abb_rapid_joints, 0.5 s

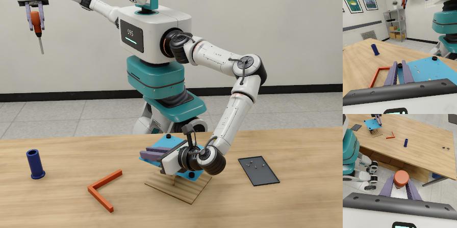R joints 130 76 -103 81 -47 99 122, 433 -377 1134, 17 62 -77, 97 -26 0, 37. L joints 63 98 -98 79 -10 84 -123, 324 436 894, 26 -90 -36, -96 -28 0, 17. Torso joints 314. Base. Camera 700 1163 1503, -47 -73 -50, -84 54 0
T_ROB_R: MoveAbsJ [130.4,76.5,-103.3,80.8,-47.1,99.2,121.8], vmax, fine, tool0;
T_ROB_R: g_MoveTo 37.1;
T_ROB_L: MoveAbsJ [63.5,97.8,-98.1,78.9,-9.5,83.6,-122.8], vmax, fine, tool0;
T_ROB_L: g_MoveTo 16.6;
Set_torso [314.2];
Set_base [0.0,0.0,0.0];

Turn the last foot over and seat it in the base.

T_ROB_R: MoveAbsJ [130.5,76.4,-103.3,80.8,-47.1,99.2,121.8], vmax, fine, tool0;
T_ROB_R: g_MoveTo 27.8;
T_ROB_L: MoveAbsJ [62.9,96.6,-98.9,77.5,-8.8,83.7,-124.2], vmax, fine, tool0;
T_ROB_L: g_MoveTo 31.6;
